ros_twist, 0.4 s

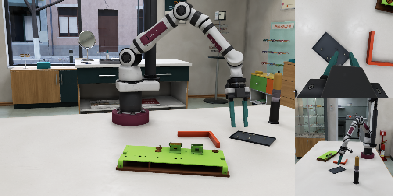R 326 360 59, 28 -1 -96, -21 -98 -5, 35. Camera 1318 -231 385, -95 22 -20, 23 97 1

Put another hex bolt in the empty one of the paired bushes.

twist: {linear: {x: -0.014, y: -0.006, z: 0.002}, angular: {x: 0.18, y: 0.41, z: -1.10}}
gripper: {position: 0.035}
